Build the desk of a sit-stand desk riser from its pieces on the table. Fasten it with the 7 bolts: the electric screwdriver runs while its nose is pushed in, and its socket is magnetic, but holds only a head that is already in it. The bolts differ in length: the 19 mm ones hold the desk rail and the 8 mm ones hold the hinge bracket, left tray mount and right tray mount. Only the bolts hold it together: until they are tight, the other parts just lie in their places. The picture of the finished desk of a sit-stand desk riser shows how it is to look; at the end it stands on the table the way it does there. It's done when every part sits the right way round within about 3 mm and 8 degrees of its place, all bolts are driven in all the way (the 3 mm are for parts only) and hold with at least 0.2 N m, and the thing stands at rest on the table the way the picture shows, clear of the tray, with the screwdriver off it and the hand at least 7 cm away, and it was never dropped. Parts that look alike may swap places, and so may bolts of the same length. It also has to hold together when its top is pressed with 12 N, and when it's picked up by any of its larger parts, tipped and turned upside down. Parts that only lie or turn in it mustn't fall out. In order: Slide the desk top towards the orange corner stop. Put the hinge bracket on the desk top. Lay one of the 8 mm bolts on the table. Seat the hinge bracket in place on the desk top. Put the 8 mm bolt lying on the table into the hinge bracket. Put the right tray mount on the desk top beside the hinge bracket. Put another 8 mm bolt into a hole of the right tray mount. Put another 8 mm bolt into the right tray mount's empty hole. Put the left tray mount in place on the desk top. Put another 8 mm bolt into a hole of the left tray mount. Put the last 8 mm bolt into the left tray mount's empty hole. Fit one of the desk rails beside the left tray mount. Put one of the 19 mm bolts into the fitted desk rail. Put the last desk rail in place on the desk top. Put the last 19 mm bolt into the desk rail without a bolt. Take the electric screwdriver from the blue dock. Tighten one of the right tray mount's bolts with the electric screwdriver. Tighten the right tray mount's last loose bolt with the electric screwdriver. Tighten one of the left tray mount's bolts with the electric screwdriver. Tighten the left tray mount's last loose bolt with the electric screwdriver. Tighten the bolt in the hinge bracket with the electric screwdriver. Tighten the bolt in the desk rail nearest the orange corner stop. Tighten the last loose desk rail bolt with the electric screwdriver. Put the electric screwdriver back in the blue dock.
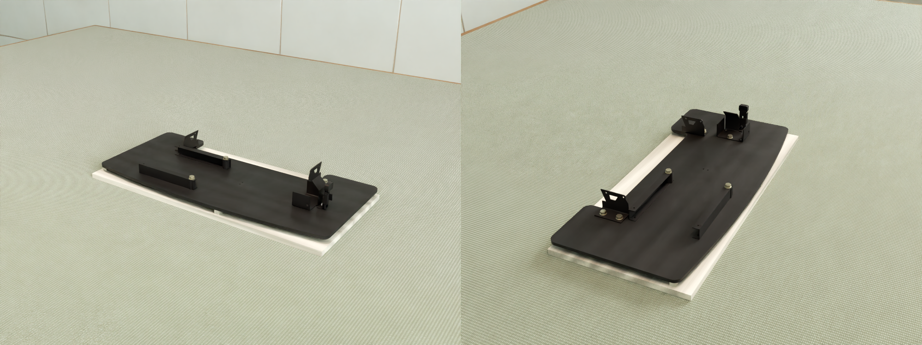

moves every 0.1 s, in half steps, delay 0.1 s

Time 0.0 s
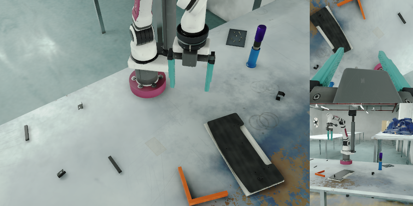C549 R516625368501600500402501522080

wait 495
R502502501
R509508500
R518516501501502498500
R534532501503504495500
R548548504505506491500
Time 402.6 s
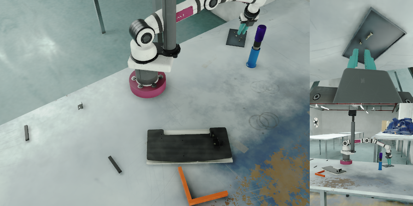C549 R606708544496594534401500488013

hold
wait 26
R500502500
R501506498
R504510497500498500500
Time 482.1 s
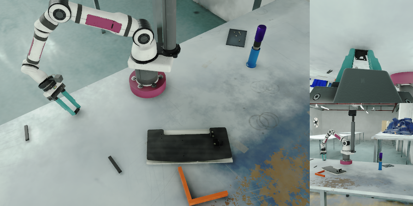C549 R404712425552582476539502592029

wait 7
R500502500
R500504500
R500504500498500499500
hold
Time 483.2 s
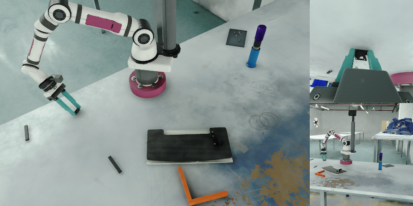C549 R404712425552582476539502592029

R500502500
R500504500
hold
R500502500
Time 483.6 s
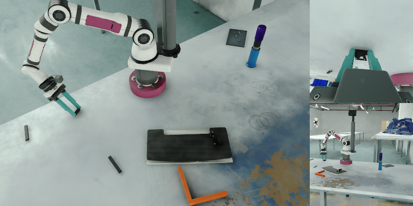C549 R404713425553582476539502592029

R500502500
hold
R498502499
hold
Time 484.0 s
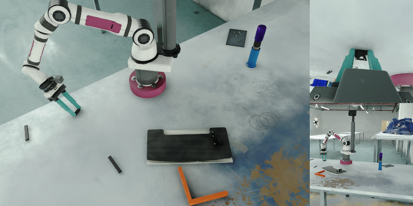C549 R404713425553582476539502592029

R500502500
R500500500
hold
hold
hold
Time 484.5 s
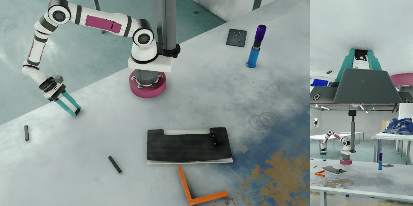C549 R404713425553582476539502592029

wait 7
R500500500500500500515
R500500500500500500513
hold
hold
hold
hold
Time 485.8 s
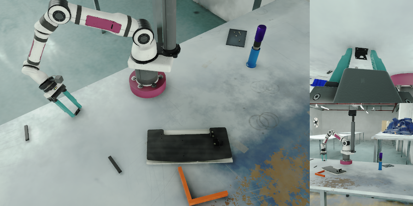C549 R404713425553582476539502592042

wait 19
R499498502
R494490503
R488478505501496503500
R486466508499484506500
R490462510499472511500
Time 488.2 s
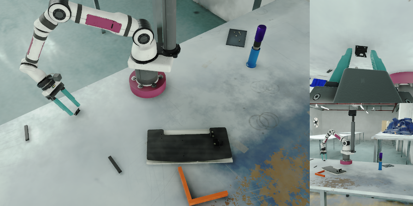C549 R402709426552583478534503594042

R500470509498454515500
R509482505498438520493
R512490500497428521500
R511490497497424521500
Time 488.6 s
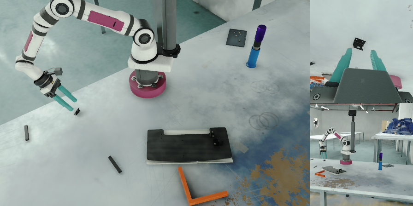C549 R402704427545589497494507600035

R507490495495420520500
R506490494496418519493
R503490490497418517500
R501492487497420514497
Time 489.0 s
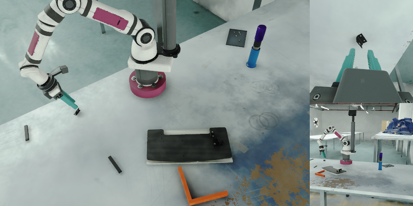C549 R404702425528595516439505579028

R499504486496426511500
R501514487497438510500
R500518488498456508500
R500516491500472504500
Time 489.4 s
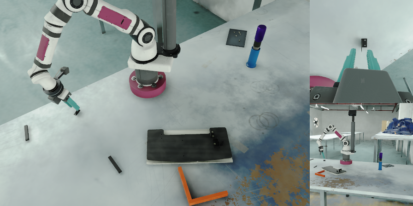C549 R404704422511597523410500544025

hold
hold
hold
hold
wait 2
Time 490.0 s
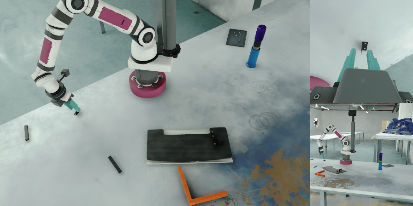C549 R404705421509597523408499539025

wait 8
R500504500
R499510502500500500493
R501518503
R502526505
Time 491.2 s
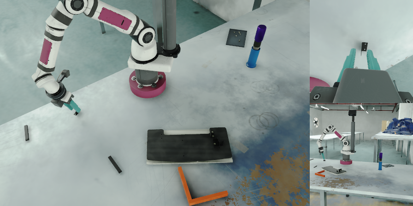C549 R404707422509597524408499539024

R502530508500498500493
R502526508
R500518504
R501512503
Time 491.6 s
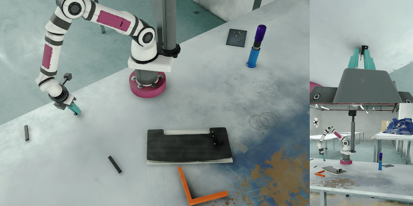C549 R404713423509597524408500538011

hold
hold
hold
R499500502499500502496
hold
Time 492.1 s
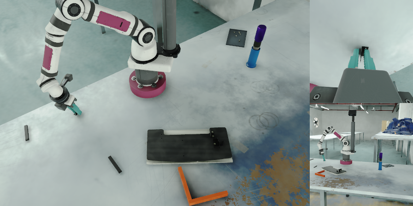C549 R404713423509597524408499538011

hold
hold
R500500500500500500497
hold
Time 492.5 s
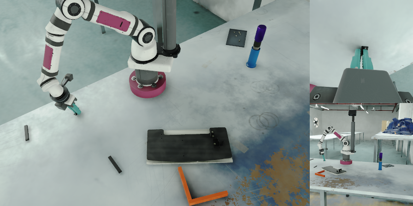C549 R404713423509597523408499539004

hold
hold
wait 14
R498496499
R499486497
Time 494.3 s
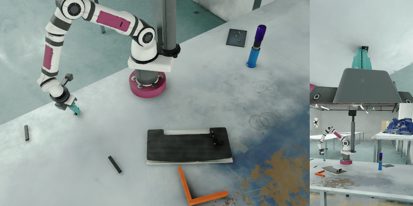C549 R404713423509597523408499539000

R504474493
R514460483500498500500
R524456465500496500500
R540468445500494500500
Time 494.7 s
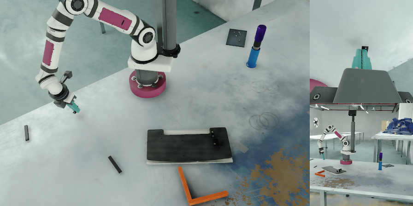C549 R406706420508597523407498537000

R555484430498492499500
R567494425498490499500
R576496426498490499500
R582496431498490499500
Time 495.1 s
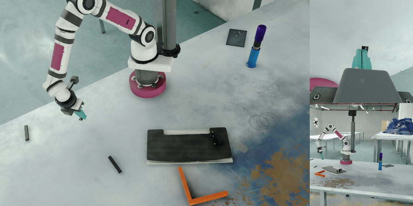C549 R417703407506597524405498532000

R586498436497488496500
R590498443497488496500
R594498447499490497500
R599496455498490499500
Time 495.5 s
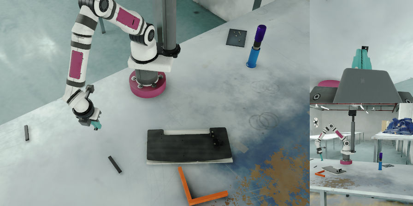C549 R438702392503597524403498522000

R603494459498490499500
R605496465497490496500
R607500473498490495500
R607502482499490497500
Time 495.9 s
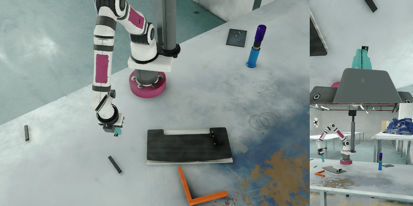C549 R459702385502597523401498515000

R607500489499490497500
R609496495500490496500
R606496500502490497500
R598500505501490498500
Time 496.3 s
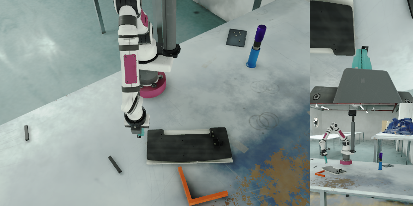C549 R478701384500597524400498508000

R588508511501490498500
R569522511
R548532509500496496500
R527532506
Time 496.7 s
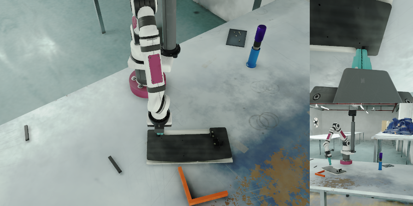C549 R495704386498597525400497502000

R511524504
hold
R500504500
hold
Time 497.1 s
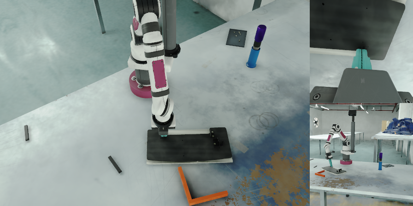C549 R497708386499597524400499501000

hold
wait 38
R500502500
R501506503
R501506503
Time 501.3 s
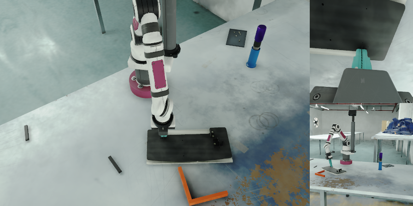C549 R497709386500597524400499501000

hold
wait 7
R500502500
R500504500
hold
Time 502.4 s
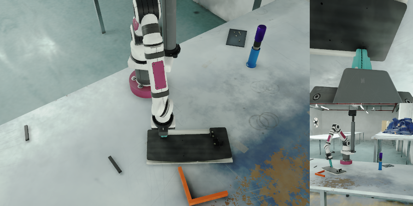C549 R497709386500597524400499501000

hold
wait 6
R500500500500500500510
hold
hold
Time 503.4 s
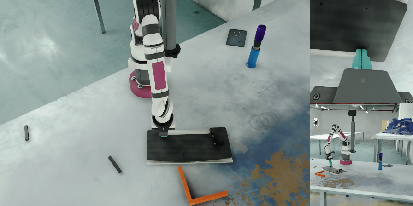C549 R497709386500597524400499501007

hold
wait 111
R500494500
R499484497
R501472494
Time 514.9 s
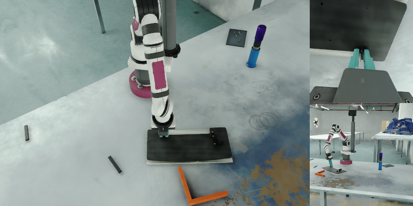C549 R497709386500597524400499501010

R503462490
R510462494502494501500
R523476504503482504500
R541492516504468505500
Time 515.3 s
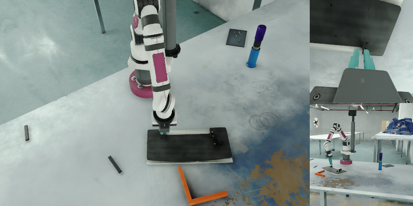C549 R498701385498597524400499498010

R563500531506454506500
R576502540505442507500
R582500546504436509500
R582500551504432509500
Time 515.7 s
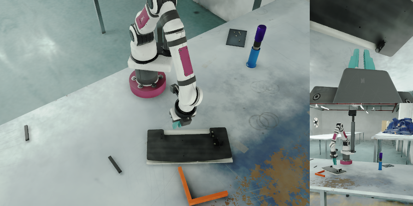C549 R512701392484596524407493464010

R578500553506432510500
R573502557504432509500
R570502563503432511500
R566502567501432510500
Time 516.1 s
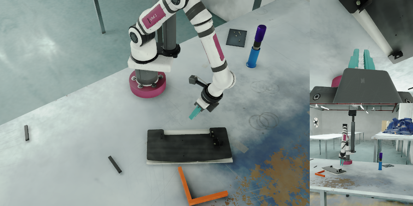C549 R528701403466593513436488424010

R560502568501434510500
R558502569500434512503
R557500571500432512500
R556502575499432511500
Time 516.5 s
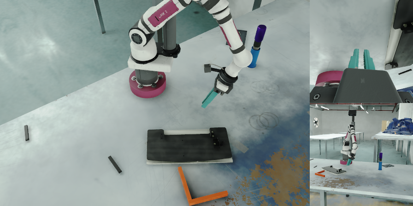C549 R541701417455589493480483403013

R552502580497434510500
R548502582496434511500
R545502587496434511500
R542502593494434510500
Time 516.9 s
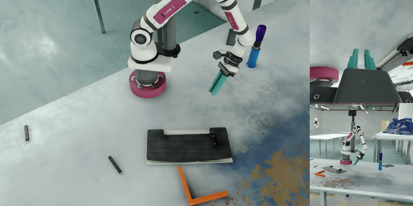C549 R552701434457584468529480407013

R537502594493434508500
R531502596493434508500
R527502598493434508500
R532502598496438507500
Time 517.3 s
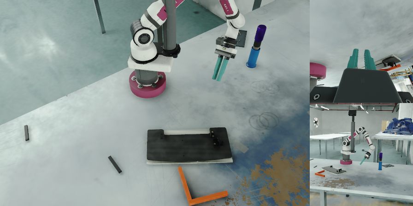C549 R559702454472579446570478432013

R542502597502444508500
R553504594508450511500
R564504591512454511500
R570502588516456512500
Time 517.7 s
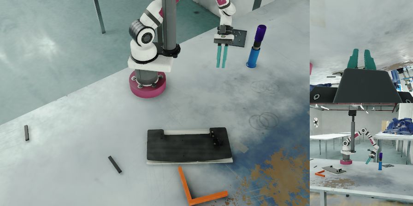C549 R568702474490578439592484465013

R570502583518458513500
R568502584516458512500
R568502587516456509500
R565502589516454509500
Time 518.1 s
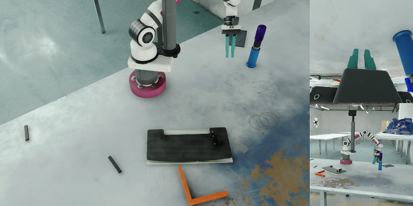C549 R584702494501585447600496497013

R559504591516454509500
R554504592516452509500
R549502592514452508500
R544502593512452507500
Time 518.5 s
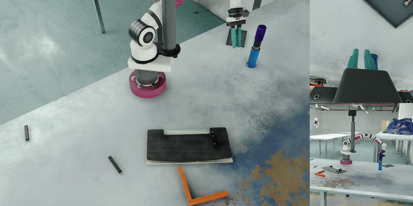C549 R595702513511590457595502530013

R538502595511450504500
R532502594511450504500
R530500590511450504500
R524500587511450501500
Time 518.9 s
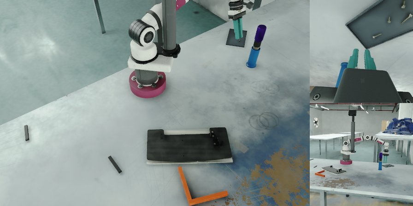C549 R600702530519593467582503557013

R520502578509454500500
R515510563507464499500
R509524544505476498500
R506532526503484499500
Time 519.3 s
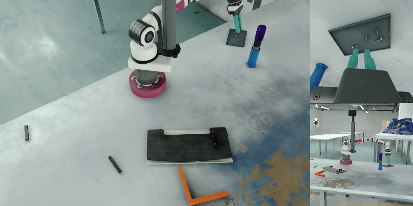C549 R603704546526594479561501579013

R505528512
R503518504503498499500
R502508501
hold
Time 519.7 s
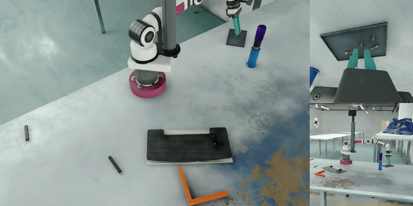C549 R604708547527594481558500581013

hold
R502500501
hold
hold
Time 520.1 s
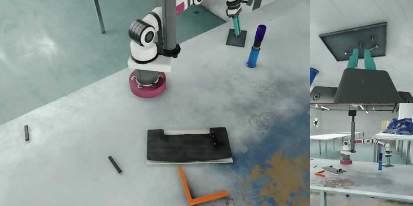C549 R604709547527594481558499581013

hold
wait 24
R499502497
R499508497
R499510497500502500500
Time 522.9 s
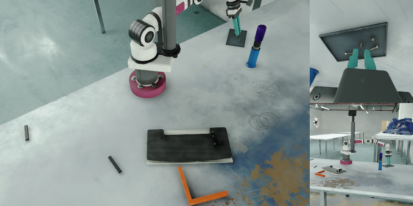C549 R604709547527594481559500581013

R500512500
R500510500
R500508500
R498506499
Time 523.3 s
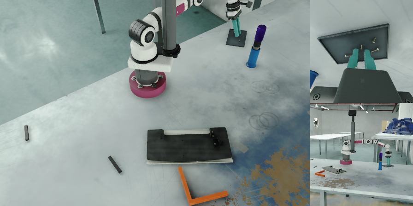C549 R604711547527594481559500581013

R497504501
R497502501
hold
R500504500
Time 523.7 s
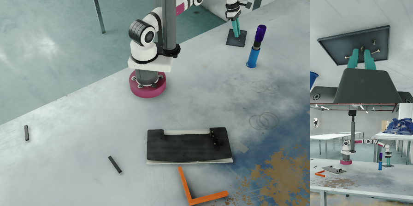C549 R603712547527594481559499581013

hold
R500504500
hold
R500502500
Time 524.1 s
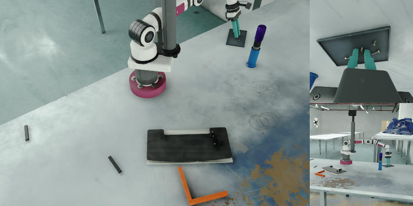C549 R603713547527594481559500581013

R500504500
hold
R500500500
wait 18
R500500500500500500487
hold
hold
hold
hold
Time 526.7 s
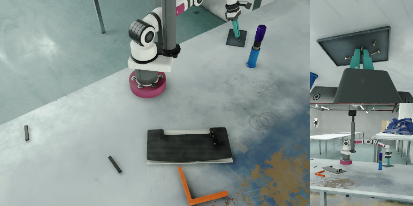C549 R603713547527594481559500581006

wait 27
R498498499
R494488494502508501500
R484480484503520502500
R461484464504544505500
R438494447503562506500
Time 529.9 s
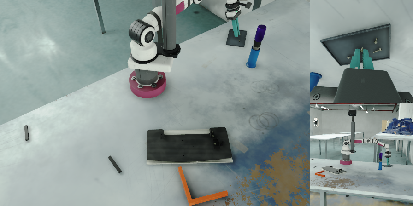C549 R602711546526595480564498577006

R428498441502566505500
R424500443498560503500
R423500445496558503500
R422500447494554503500
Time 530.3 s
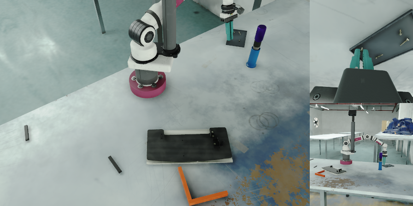C549 R589710535514596474590499543006

R431502452494546503500
R443504459495538502500
R461508471495526502500
R478510483496516503500
